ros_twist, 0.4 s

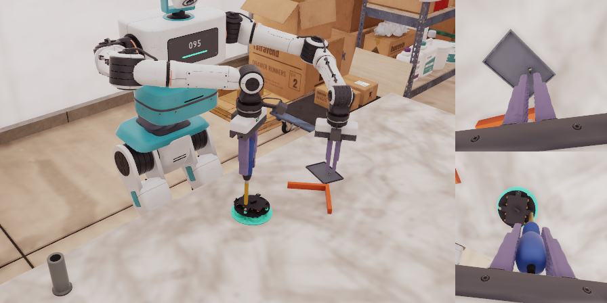R 522 -124 187, -1 0 -100, 34 -94 -1, 35. L 546 246 40, 0 0 -100, 82 57 0, 9. Base. Camera 1320 -933 911, -63 58 -51, 67 74 1

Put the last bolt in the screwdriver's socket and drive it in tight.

right_twist: {linear: {x: 0.000, y: 0.000, z: 0.000}, angular: {x: 0.00, y: 0.00, z: 0.00}}
right_gripper: {position: 0.025}
left_twist: {linear: {x: 0.001, y: -0.001, z: -0.051}, angular: {x: 0.00, y: 0.00, z: -0.01}}
left_gripper: {position: 0.010}
cmd_vel: {linear: {x: 0.000, y: 0.000}, angular: {z: 0.000}}
